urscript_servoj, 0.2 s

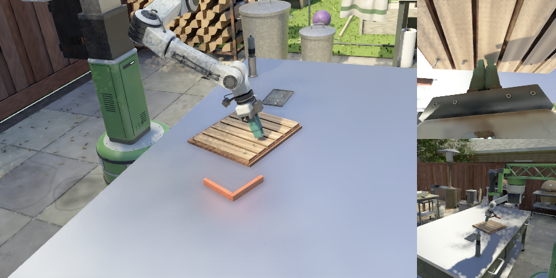R joints 85 92 -119 95 -99 42 -165, 745 -296 807, 34 -3 -94, 0 100 -4, 6. Torso joints 394. Base. Camera 1254 -1514 1559, -44 75 -50, 89 45 -10
servoj([1.4770, 1.5979, -2.0780, 1.6661, -1.7351, 0.7388, -2.8731])
rq_move(239)
set_torso([0.394])
set_base([0.000, 0.000, 0.0000])

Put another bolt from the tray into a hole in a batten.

servoj([1.4738, 1.5905, -2.0831, 1.6607, -1.7423, 0.7343, -2.8706])
rq_move(245)
